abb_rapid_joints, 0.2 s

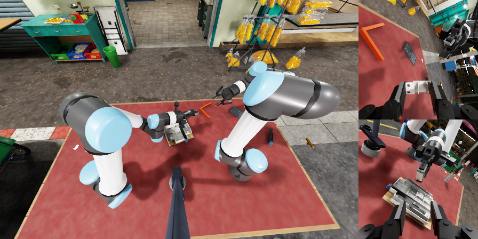R joints -26 8 105 47 52 -19, 443 -292 263, -37 87 -31, 69 49 54, 35. L joints 37 24 129 222 61 -122, 373 -128 226, 36 -88 -30, -24 -40 89, 35. Camera -89 -5 852, 56 -4 -83, -6 -100 0
T_ROB_R: MoveAbsJ [-25.9,8.0,105.3,46.9,51.9,-19.3], vmax, fine, tool0;
T_ROB_R: g_MoveTo 35.4;
T_ROB_L: MoveAbsJ [37.0,23.7,129.0,222.2,61.5,-121.7], vmax, fine, tool0;
T_ROB_L: g_MoveTo 34.6;

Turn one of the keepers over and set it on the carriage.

T_ROB_R: MoveAbsJ [-26.7,15.4,99.1,38.3,49.6,-20.8], vmax, fine, tool0;
T_ROB_L: MoveAbsJ [36.1,31.9,122.3,234.8,58.7,-118.4], vmax, fine, tool0;
T_ROB_L: g_MoveTo 24.8;
